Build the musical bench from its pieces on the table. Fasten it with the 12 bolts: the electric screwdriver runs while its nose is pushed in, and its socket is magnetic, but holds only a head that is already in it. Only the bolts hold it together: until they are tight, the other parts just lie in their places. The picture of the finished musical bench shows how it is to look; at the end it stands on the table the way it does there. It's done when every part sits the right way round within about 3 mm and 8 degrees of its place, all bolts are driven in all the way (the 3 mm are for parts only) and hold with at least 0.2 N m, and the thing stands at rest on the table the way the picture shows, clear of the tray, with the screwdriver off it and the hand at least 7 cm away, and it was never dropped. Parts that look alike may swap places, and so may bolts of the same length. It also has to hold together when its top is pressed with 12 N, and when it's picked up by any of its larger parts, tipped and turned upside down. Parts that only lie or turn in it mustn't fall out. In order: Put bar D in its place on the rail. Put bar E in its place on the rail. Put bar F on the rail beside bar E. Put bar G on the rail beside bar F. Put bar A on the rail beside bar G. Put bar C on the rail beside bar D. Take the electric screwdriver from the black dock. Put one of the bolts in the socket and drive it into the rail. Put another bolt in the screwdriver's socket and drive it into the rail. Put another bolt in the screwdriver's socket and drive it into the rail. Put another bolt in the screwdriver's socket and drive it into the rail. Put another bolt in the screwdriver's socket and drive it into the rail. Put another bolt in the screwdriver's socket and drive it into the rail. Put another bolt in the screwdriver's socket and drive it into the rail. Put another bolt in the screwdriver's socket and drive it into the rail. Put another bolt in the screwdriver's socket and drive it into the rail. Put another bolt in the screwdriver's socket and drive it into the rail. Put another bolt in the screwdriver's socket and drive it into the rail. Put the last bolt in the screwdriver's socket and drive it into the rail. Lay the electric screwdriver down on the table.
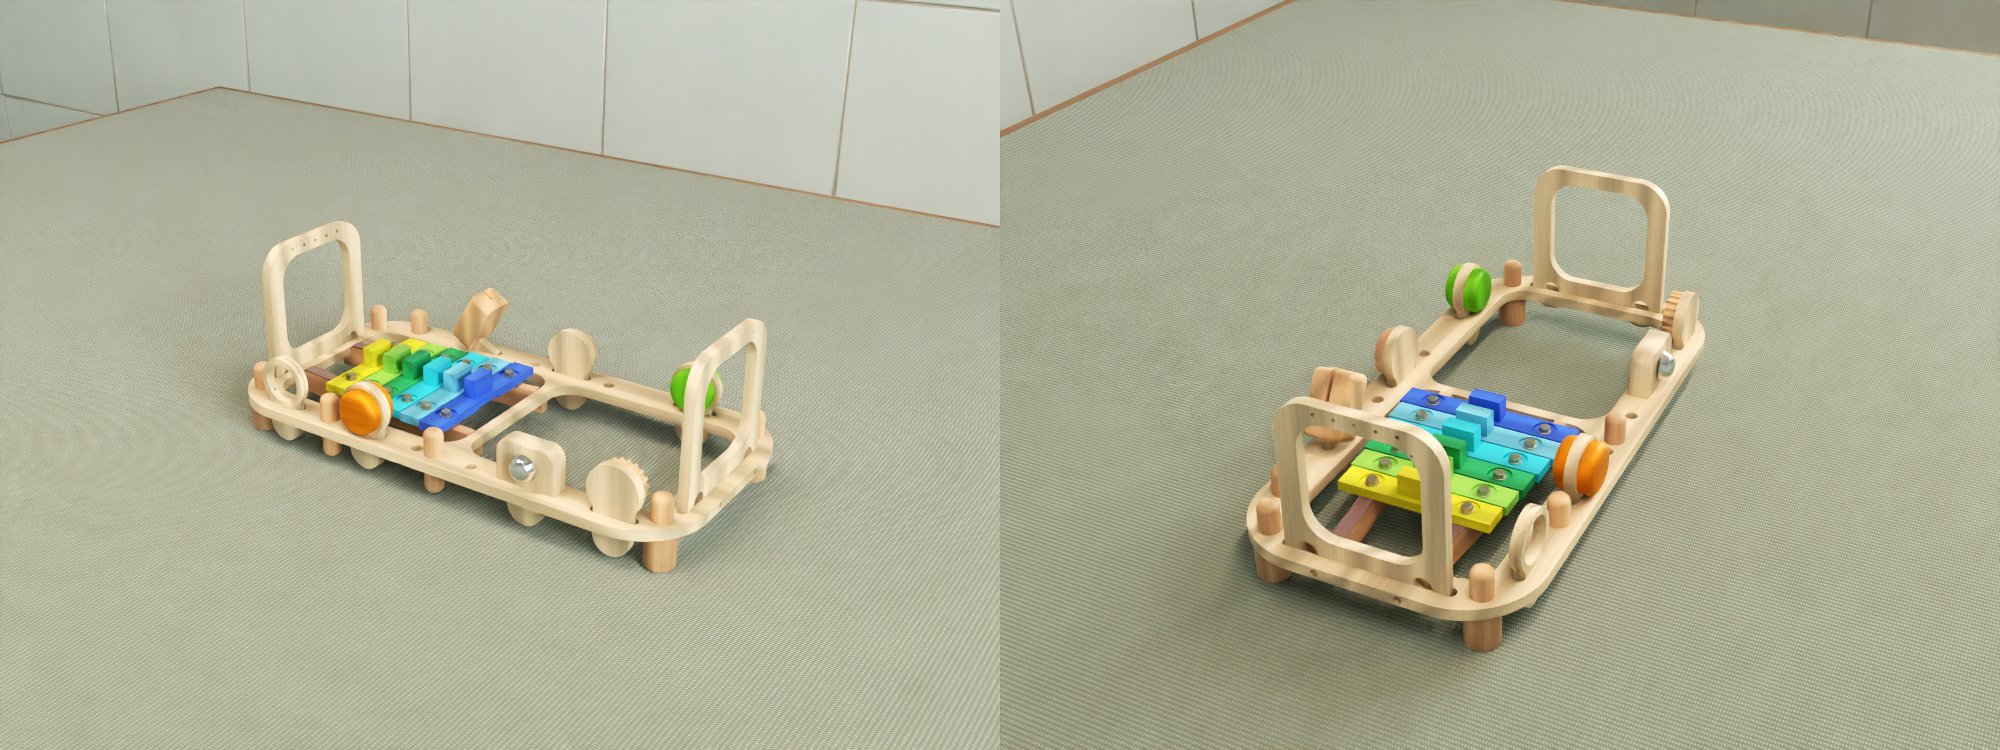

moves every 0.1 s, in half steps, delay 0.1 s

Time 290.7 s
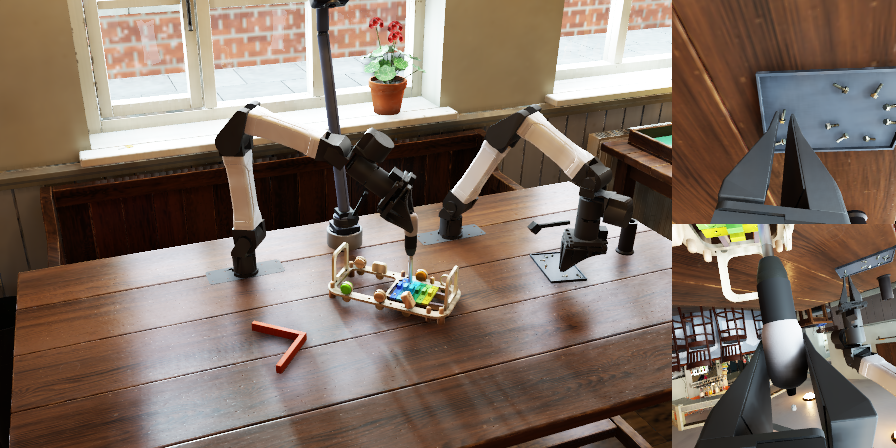C526 R546685638583552479528494596034 L642727655495599510514491599011

hold
hold
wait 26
R502502499499500502500 L502506499
R504512501501500510500 L502510501
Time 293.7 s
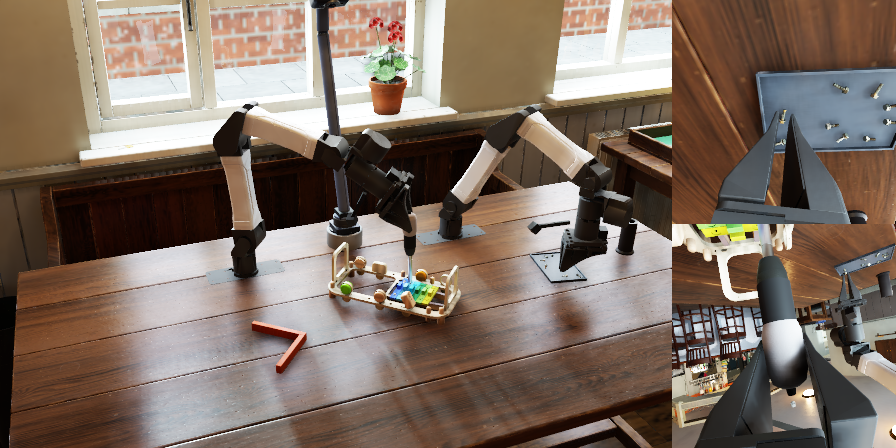C526 R546685638583551479528493596034 L642727655495599510514491599011

R502526501501502520500 L501516502500504500500
R489546505503502526500 L499520504
R473568507505502532500 L497524505501504502500
R457584510508500537500 L497524505
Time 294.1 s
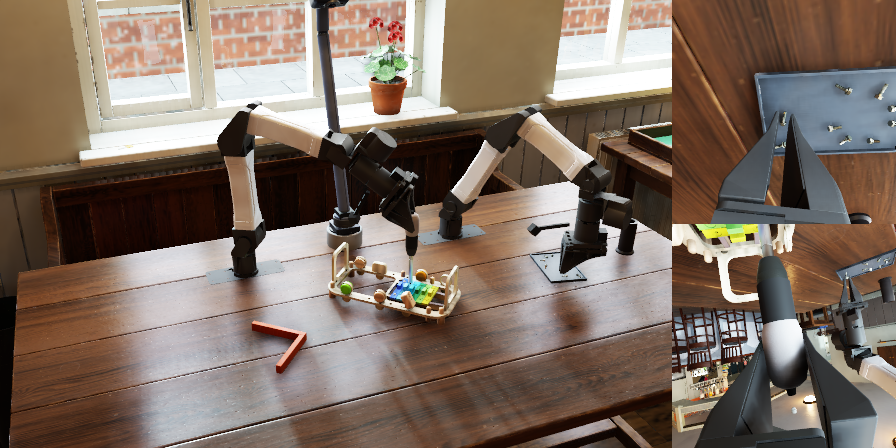C526 R547685638581554479529495596034 L642729655495599509516492598011

R447600511510500543500 L499522504
R436616518512500551500 L501516504
R429626520513500554500 L501512502
R424628517516500556500 L501510502
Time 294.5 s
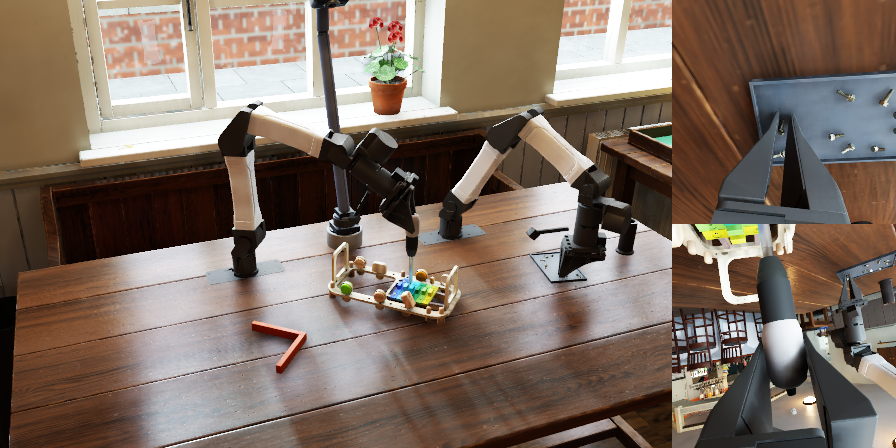C526 R547686638581555479528495596034 L642731655495599509516492598011

R424628517 L501508502
R425628521
L501508502501500502497
hold
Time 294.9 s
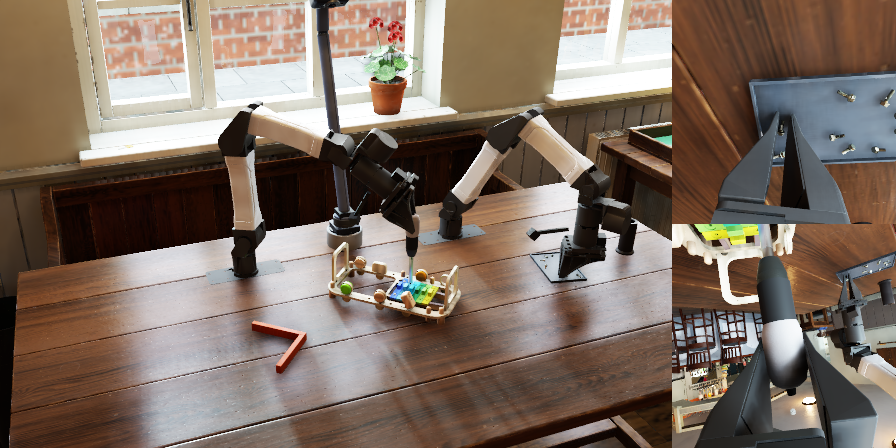C526 R547686638581555479528495596034 L642731655495599509516492598005

R422628519
hold
hold
hold
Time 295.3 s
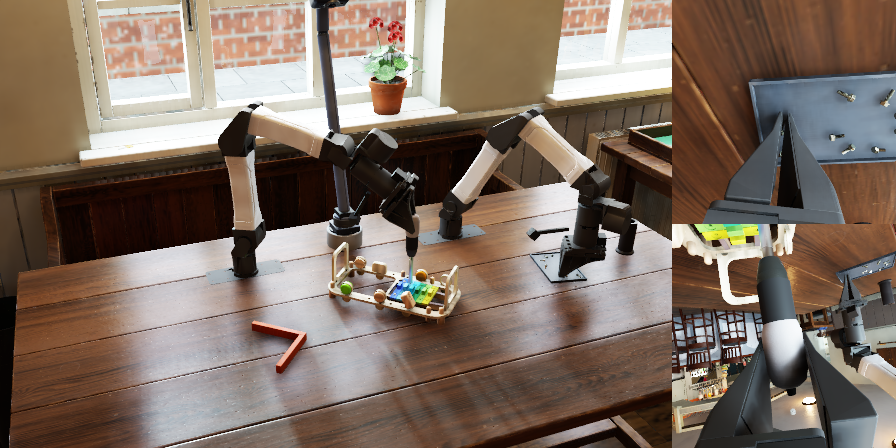C526 R547686638581555479528495596034 L642731655495599509516492598005

L501510502500500500497
hold
R420628520
hold
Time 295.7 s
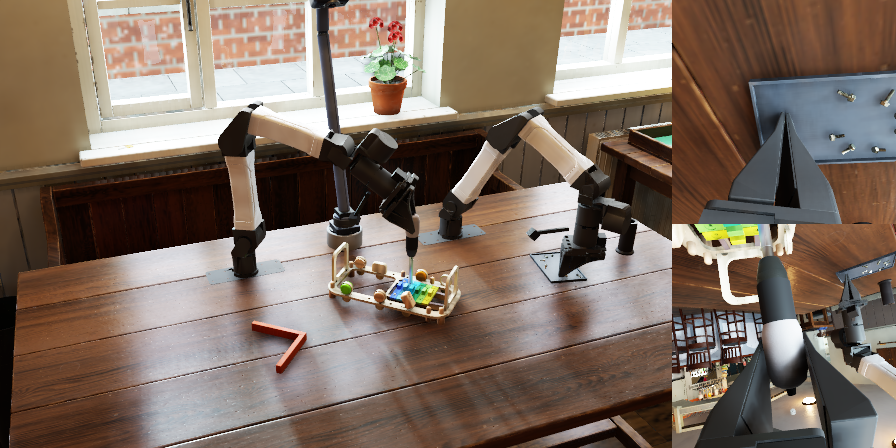C526 R547686638581555479528495596034 L642731655495599509516492598002

hold
R423626521 L501508502501500502507
hold
hold
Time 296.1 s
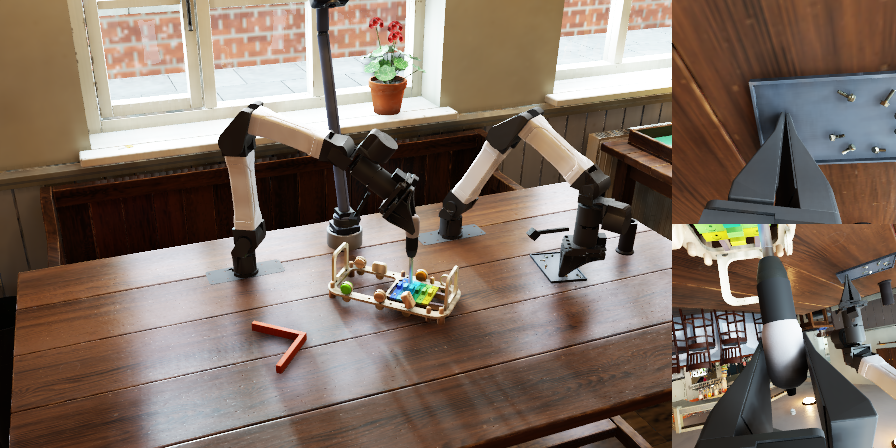C526 R547687638581555479528495596034 L642731655494599509516492598002

hold
hold
R421626522
R423626521
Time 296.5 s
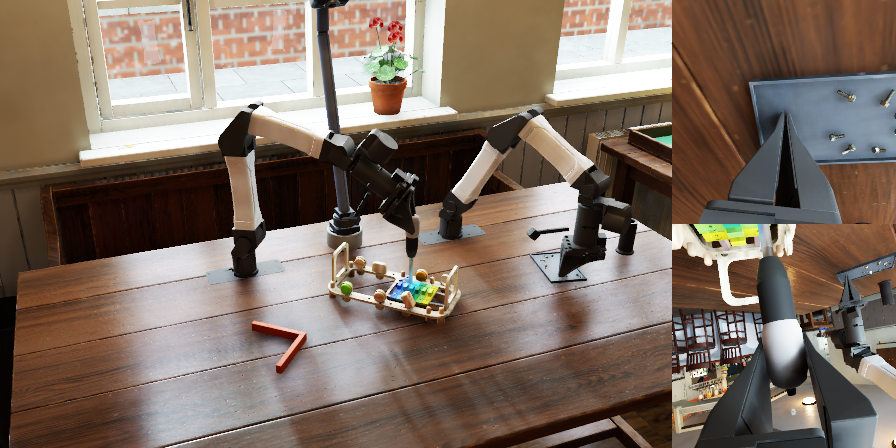C526 R547687638581555479528495596034 L642731655495599509516492598002

hold
hold
hold
R423626521
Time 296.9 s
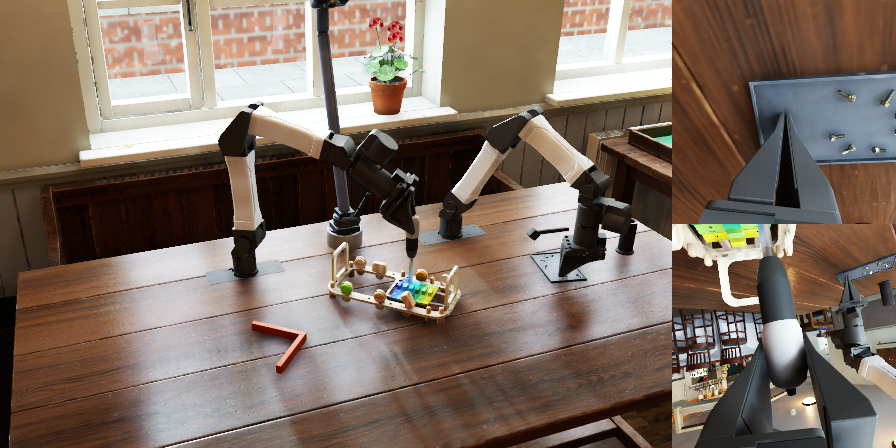C526 R547687638581555479528495596034 L642731655495599509516492598002

hold
hold
R420626520
hold
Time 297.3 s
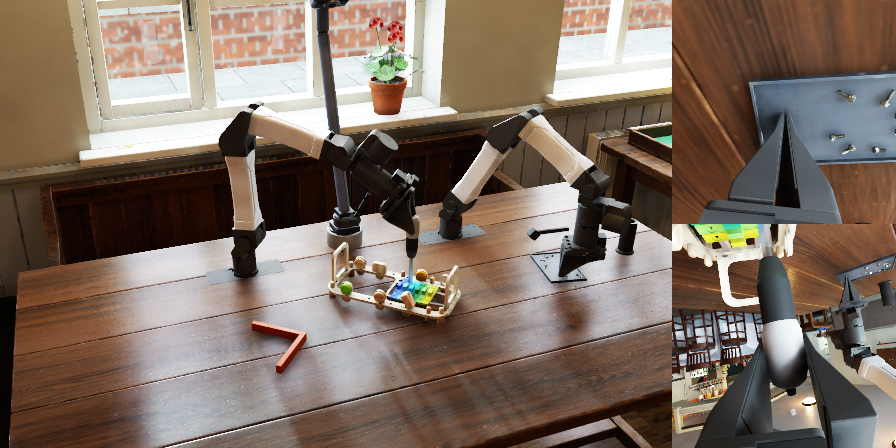C526 R547687638581555479528495596034 L642731655495599509516492598002

hold
hold
R420626520
hold
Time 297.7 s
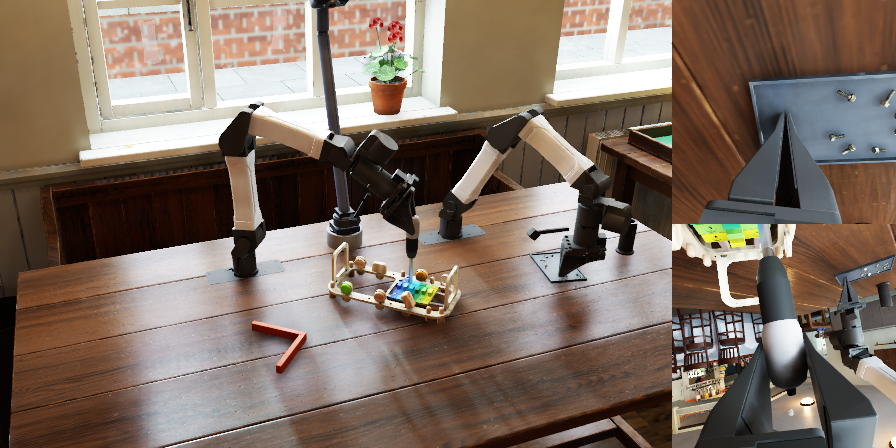C526 R547687638581555480527496596034 L642731655495599509516492598002

hold
R420626520
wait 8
R424620519515504554500 L500504500
R430608517514504550500 L500494500500502500500
R439592513512504542500 L502490501
R451578510510502535500
R463560508509502526500 L501494498499500498500
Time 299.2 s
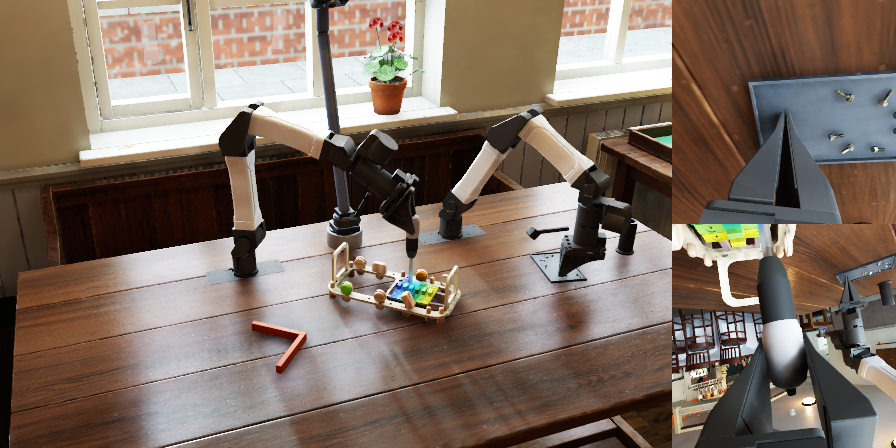C526 R548687638581555479528495596034 L642731655494599509517492598002

R475542507507500519500
R484526502506502513500
R489512497505502505500
R489506489510502497500 L497488497498504501500
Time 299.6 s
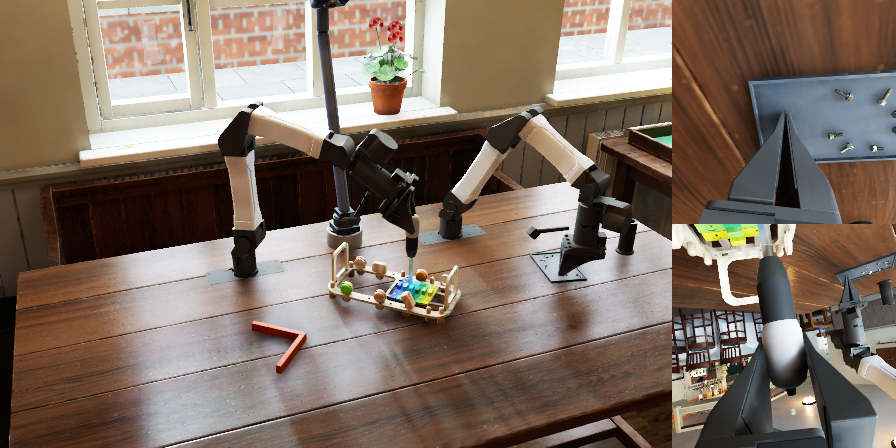C526 R548686638581554479528495596034 L642731655494599509517492598002

R484502481514502492500 L487476491497510503500
R478500475517502487500 L475462484493522506500
R475500472520502484500 L459452478489536511500
R473502470522502481500 L440452477484548517500
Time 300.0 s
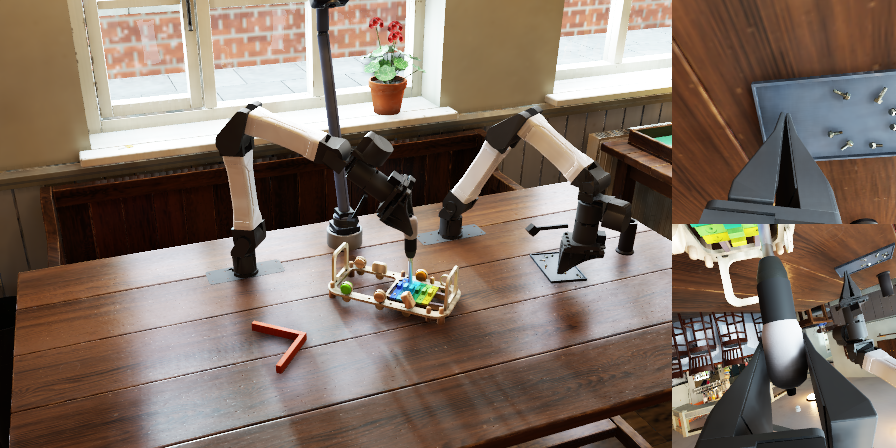C526 R545686635584551483528485595034 L639727654492599508525494597002

R473502470520502482500 L424462480481558522500
R475502472519500480500 L416472480478564525500
R475504472519500480500 L414478482476566527500
R473504470519500478500 L415484486476566527500
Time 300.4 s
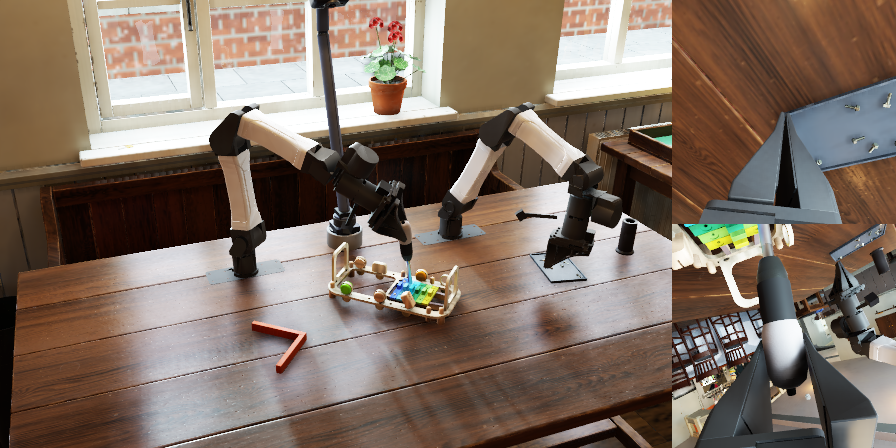C526 R541686630589544489526471592034 L626721650481598501556510582002

R474506472519498478500 L416488490476566525500
R478502473516498477500 L414490491474566526500
R482498474513496478500 L413492493472566526500
R490484480507496481500 L415492494470566527500
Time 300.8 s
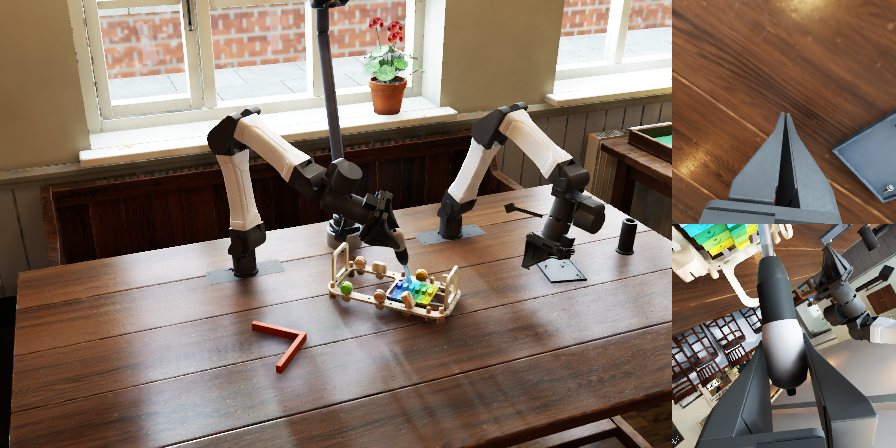C526 R537688626594534494521457588034 L612720648465594497580531552002

R498464486500496484500 L414492497468564528500
R502452491494498485500 L416490496466564528500
R502448493492498486500 L415488494464562529500
R502436493 L415486494464560527500
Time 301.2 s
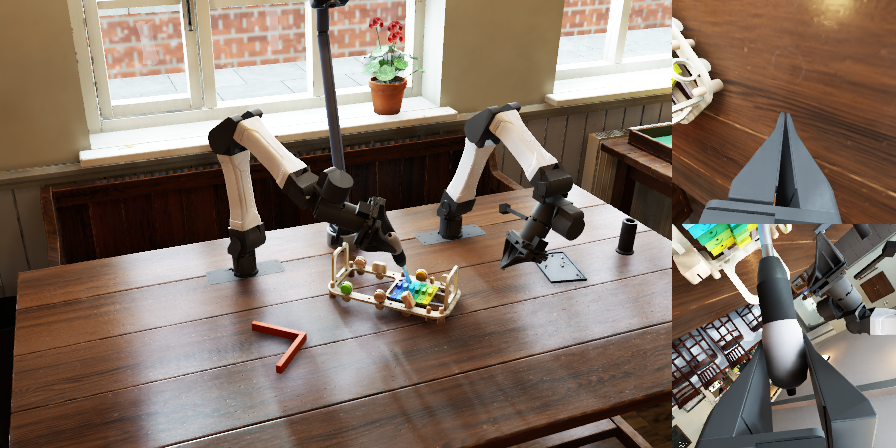C526 R535688624595531496519453586034 L600719647451587496586549516002

R502420493492500486500 L415482499462558527500
R501400502490504486500 L414480503460558530500
R501380518489510484500 L412482506459558530500
R495366533491518484500 L411482508459556530500
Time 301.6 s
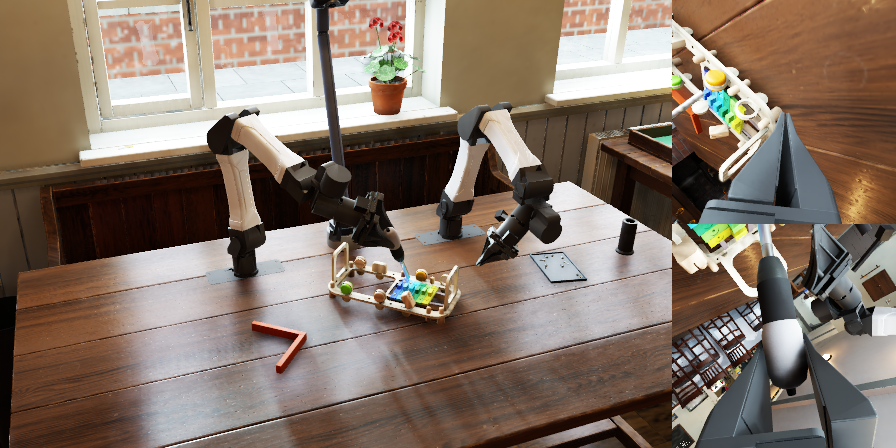C526 R534682624595531494521453586034 L584716646434575498572562469002

R489358551493524481500 L410482511457554533500
R481360557494528479500 L410480511455552533500
R474368557496530476500 L411480510454550536500
R474390549498526478500 L412478512454548536500
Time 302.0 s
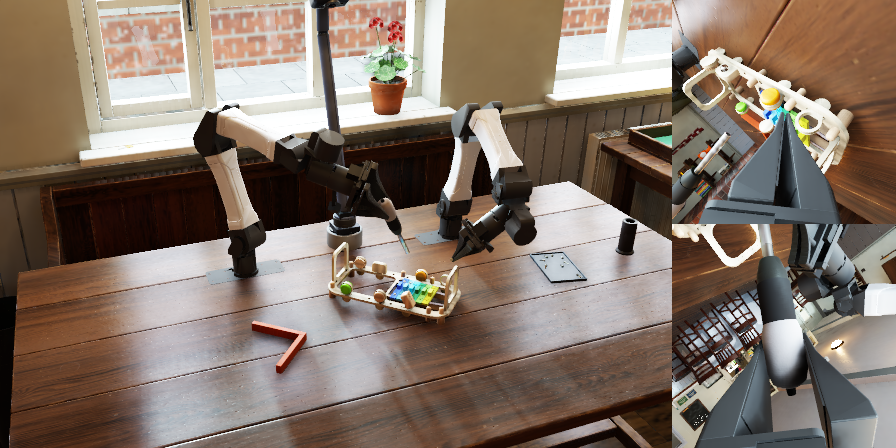C526 R531666632594529480532453582034 L569714647421562504544560433002

R480416539498520478500 L411476514454544536500
R491438527497512480500 L414470513455538533500
R500448516 L423464507460532530500
R507454509493502481500 L438462501469524523500
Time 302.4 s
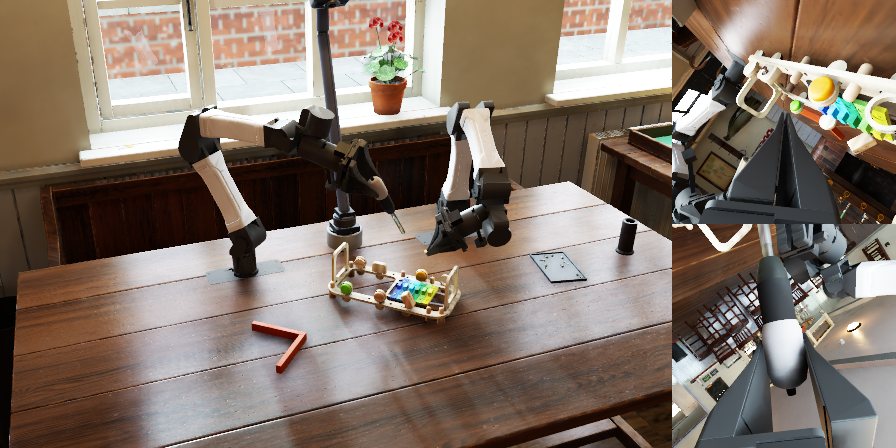C526 R527660638591527470540450577034 L556710649413548510516547413002

L456464498481514516500
L472468495490508507500
L484474494
R506452500 L488482495
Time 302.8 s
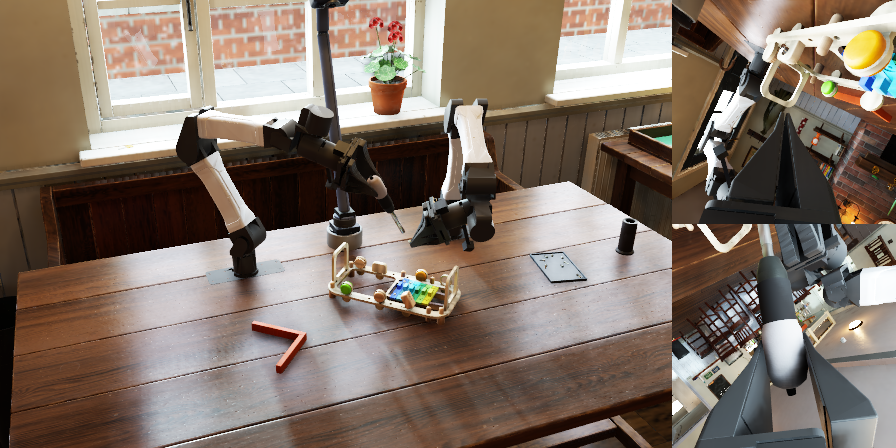C526 R527660639591527469541451577034 L547705649410541514502536407002

hold
L496492499
hold
hold
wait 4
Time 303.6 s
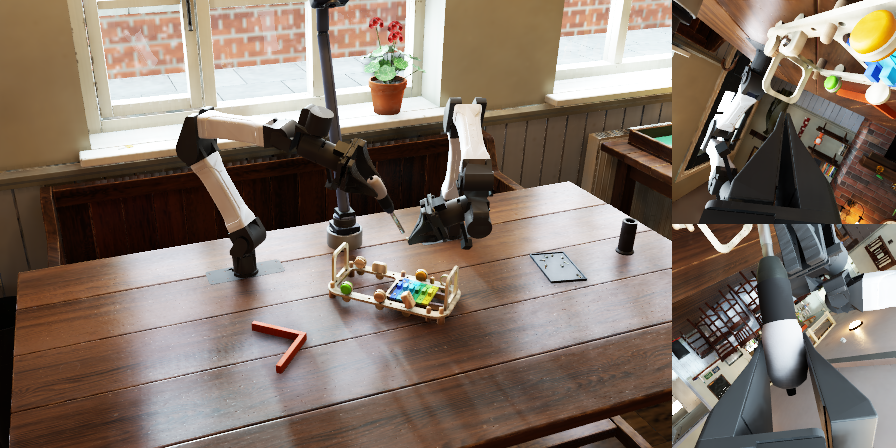C526 R527660639591527469541451577034 L546703649410541515501535406002

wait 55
L495490497
L493486496
L489482497497500503500
L489480497
L491482496
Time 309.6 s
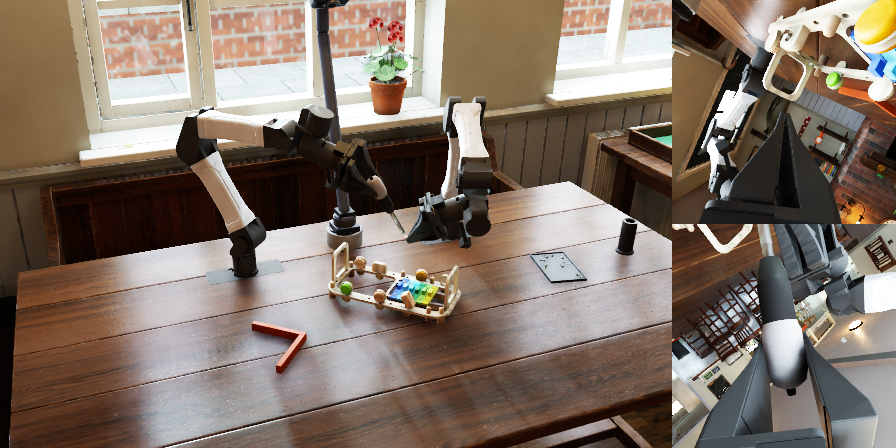C526 R527660639591527469541451577034 L545701648410540514500535406002

L493486496
hold
hold
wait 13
L498494499497498503500
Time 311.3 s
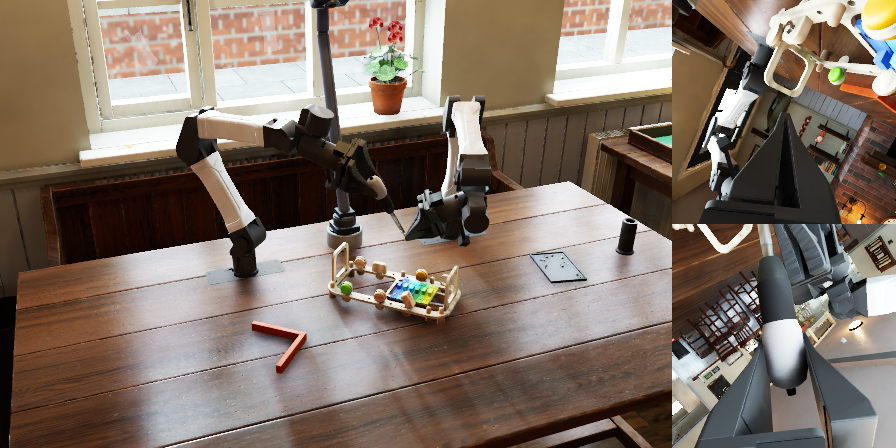C526 R527660639591527469541451577034 L544701648410540514500534406002

L499494496496496507500
L497494497
L498494499
L496494499
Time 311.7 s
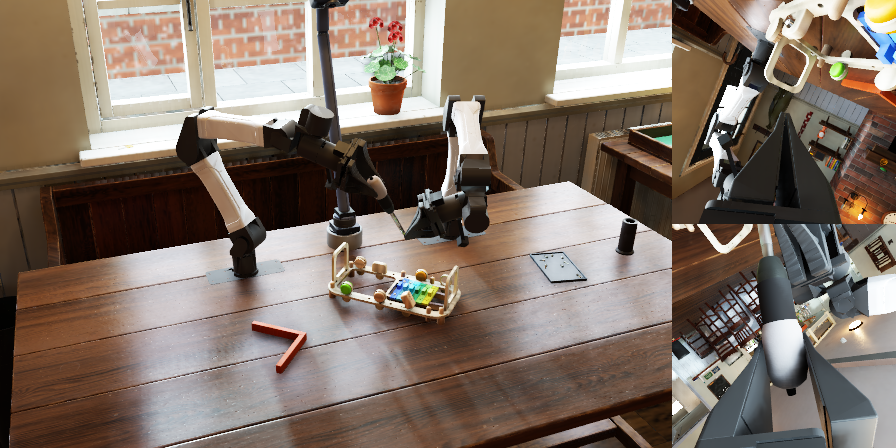C526 R527660639591527469541451577034 L544700647408538513501533406002

R506452500 L498494499
L499492498
R507454502495498483500 L499492498499500502500
R509458502
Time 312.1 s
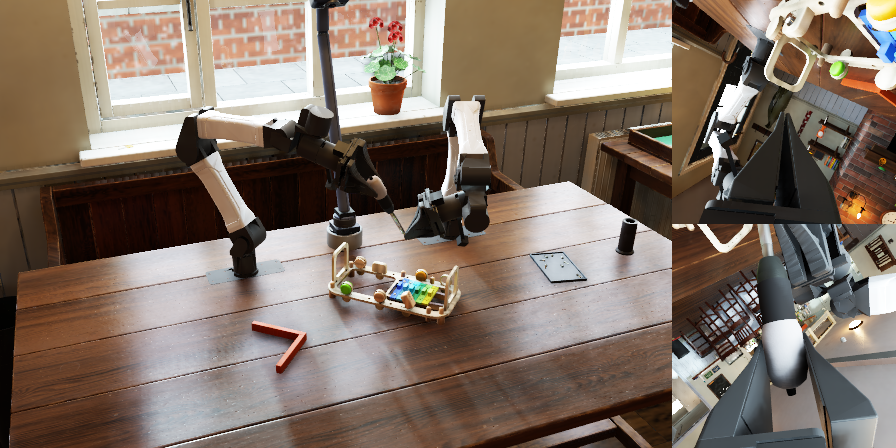C526 R527660639591527469541451577034 L544699647408538512501534406002

R507460504496498485500 L495490497497500505500
R507464502 L493490498
R507464502496498487500 L491490498
R507466504 L491490496500498506500
R508468506 L489488497
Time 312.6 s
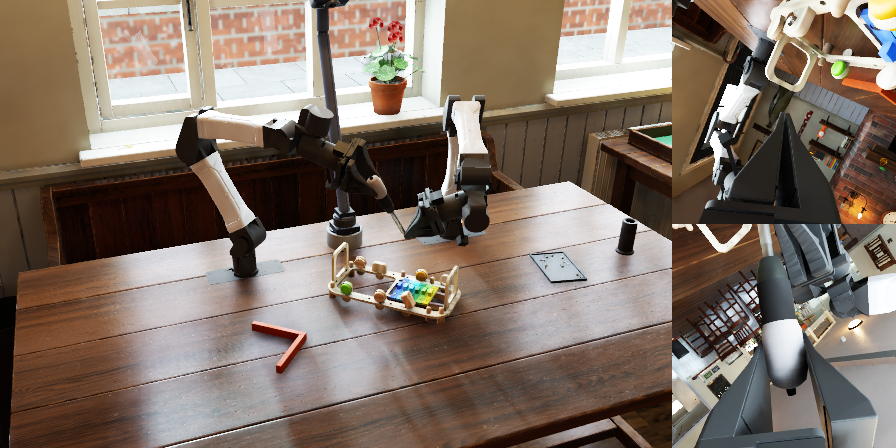C526 R527660639591527469540451577034 L544699648408538513500534406002

R508468506499498488500 L487488497498498509500
L487488499
R509470504501502489500 L489488499494496502500
R511474503506508492500 L491490496490492494500
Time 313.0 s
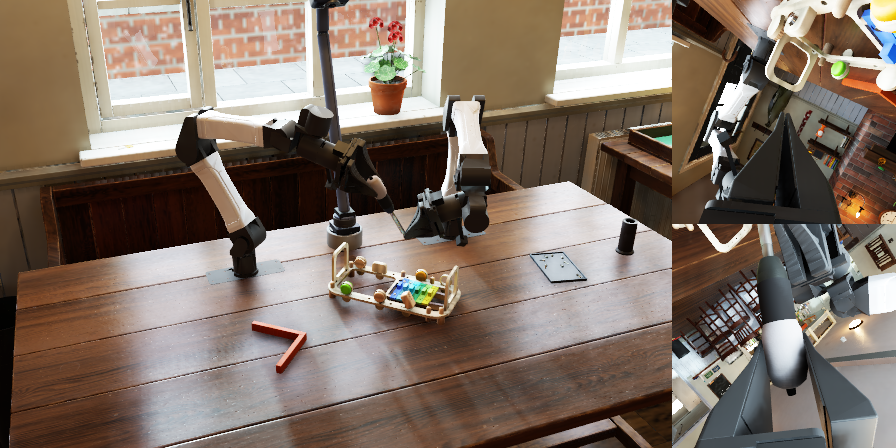C526 R527660639591527469541450577034 L543700648408537513501534406002

R511472503511516495500 L495490495486486487500
R513472503513522496500 L494490493483480484500
R514472504515524496500 L494488493479476485500
R512474505517526495500 L493490491478474489500
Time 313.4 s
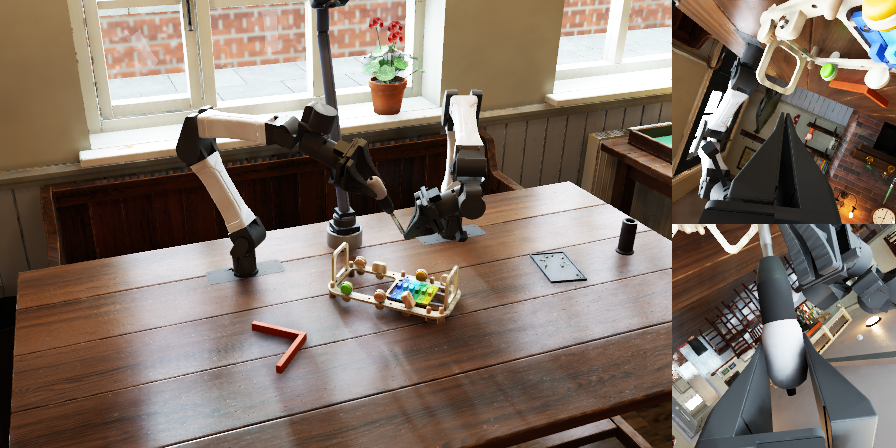C526 R527660639586532460551448568034 L544701647412548502513527405002

R512476507520526497500 L492488492478472494500
R514478506520526497500 L491486490476472494500
R514478506520524497500 L493486490476472494500
R516478506520526497500 L492484488476474494500
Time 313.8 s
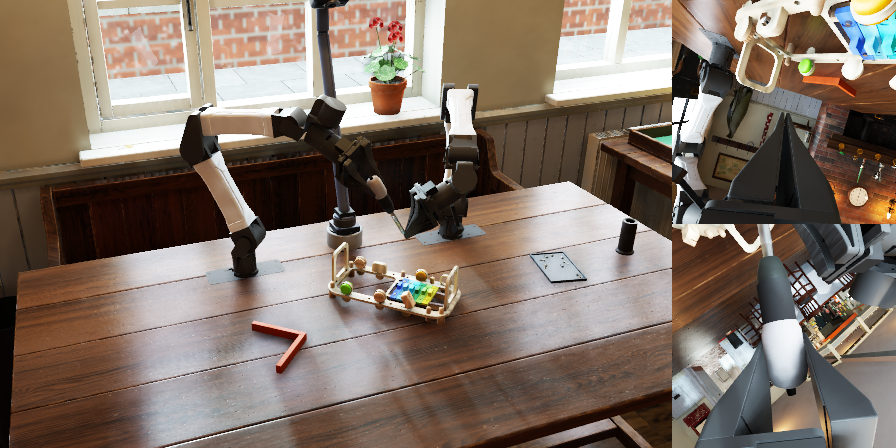C526 R527661639577540451563445554034 L544702647418554484530518406002

R516480506520526497500 L492482488474474495500
R516480506520526497500 L492482486474474495500
R514482506515520494500 L490478486476480496500
R514484506509510493500 L490474486
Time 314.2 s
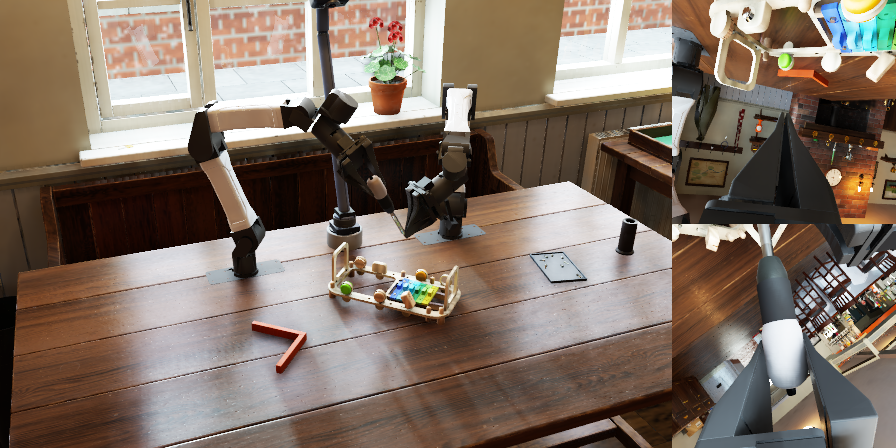C526 R527661638564550442575444534034 L545703646427557462549505413002

R514480506504504491500 L492476488488498501500
R516474504503502487500 L496484493492500502500
R515468502500502485500 L499492496494500502500
R515464502500500484500 L500502500497500503500
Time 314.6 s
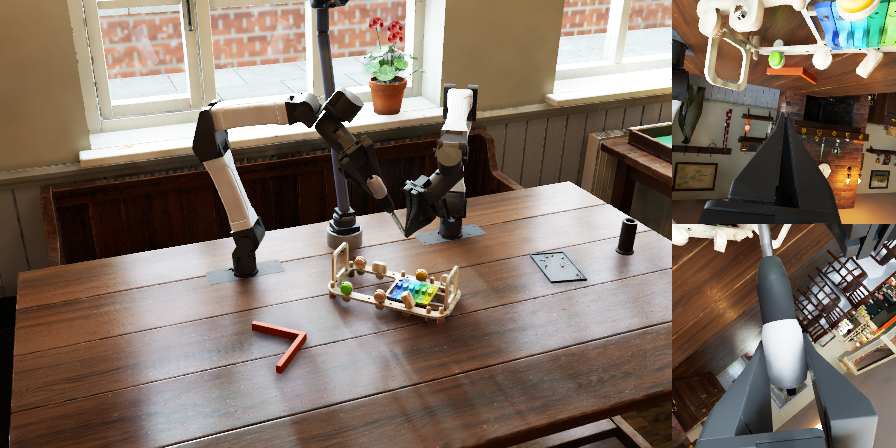C526 R527661638562551440577443530034 L545702646430558458553502415002

R515464500 L501506502499502502500
L503510503
R515462502499502482500
L505508503
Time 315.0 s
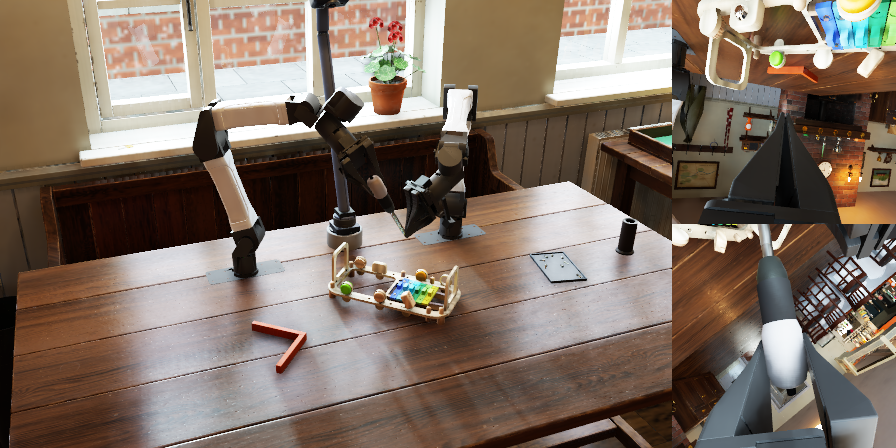C526 R527661638562551440577444531034 L545703646429557458552502414002

hold
hold
hold
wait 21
L505506503501498498514
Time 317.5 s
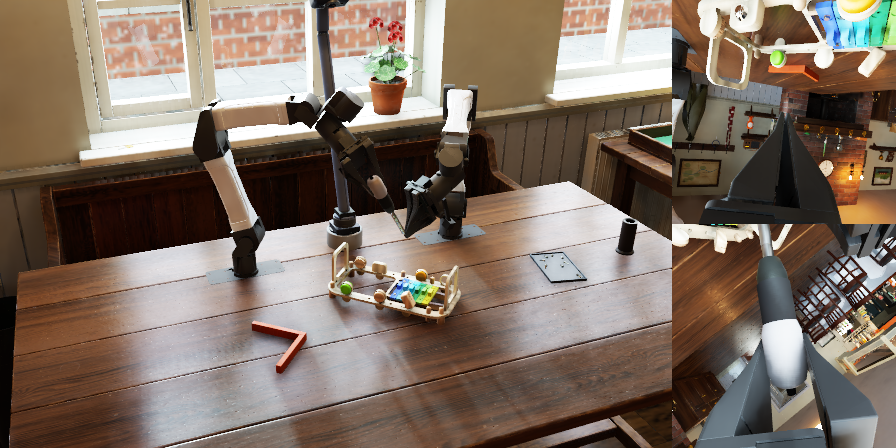C526 R527661639561551440577444531034 L545703646429557458552502414002

L504502499500500500508
R515462500497502482500 L503498497500500500497
hold
L501498498500500500497
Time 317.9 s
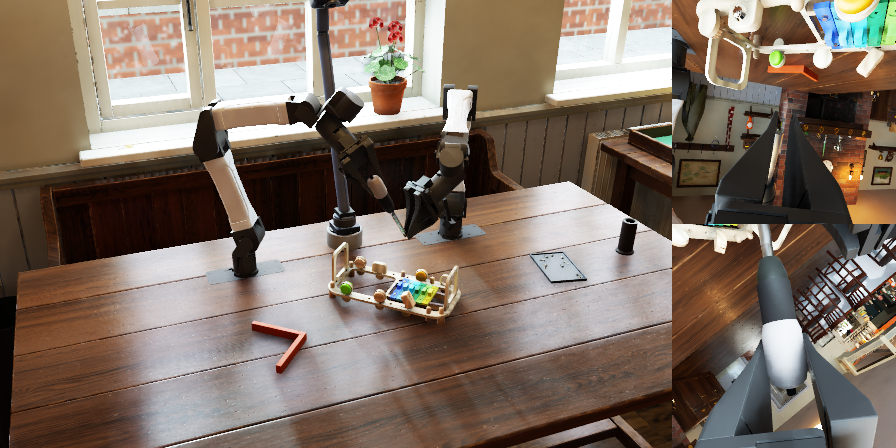C526 R527661639562551440577444531034 L546703646429557458552502414013

L504492499498500501500
L507490504
L517490510
R513460494 L532492512502498499500
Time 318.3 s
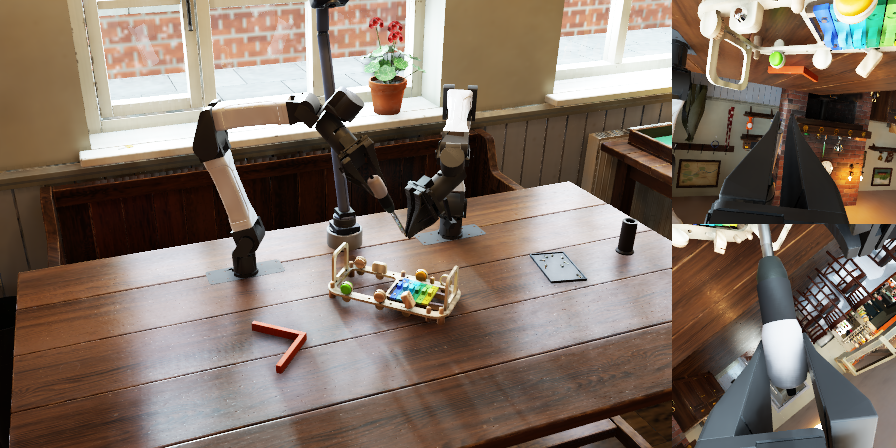C526 R527661639562551440577444531034 L547703647429557458552502414009

R512456490 L554496508503490497500
R513454488496498487500 L575508500508482492500
R519452484494492493500 L595520492515472486500
R529456477488482501500 L612530485522464481500
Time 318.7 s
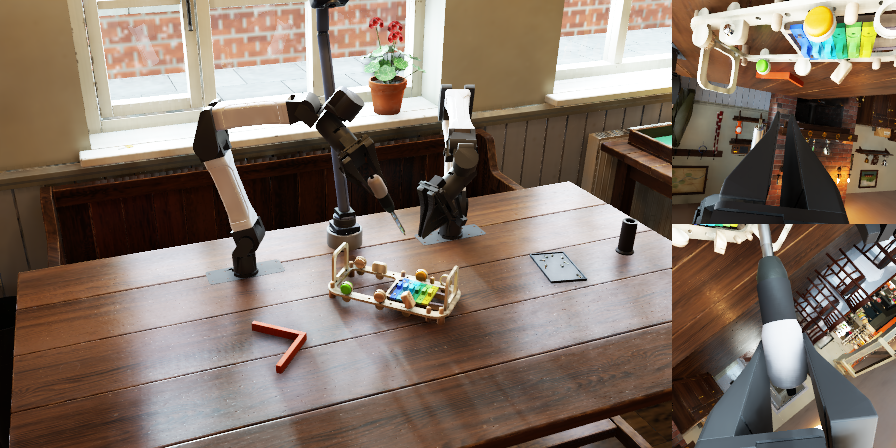C526 R527661638562553441577446533034 L559704647436562454560503420009

R544466473484470509500 L624538482527456478500
R557480467478460519500 L629542487531454477500
R568492460475452523500 L629542495531454477500
R575502454473446524500 L632540505533456476500
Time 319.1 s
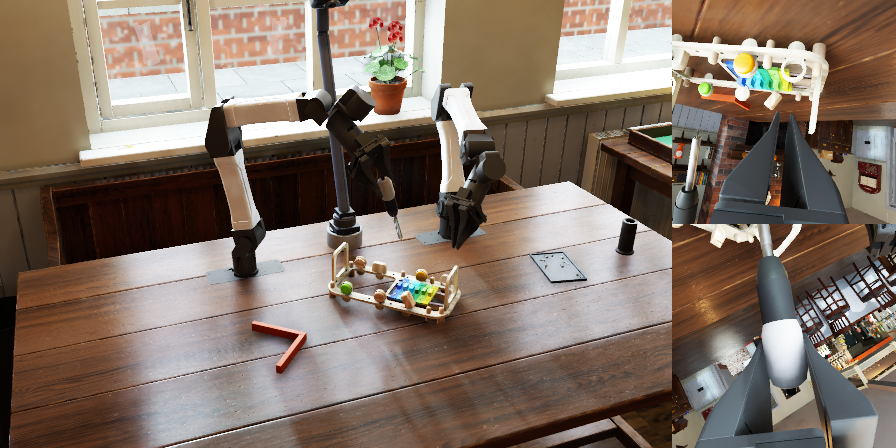C526 R534663634564559451575464555034 L580711645459577452581506441009

R573510449473444522500 L631534522535458478500
R568514446472444520500 L631530536536458480500
R563518443473448516500 L631528553539458483500
R556522447477456508500 L630526564539460485500
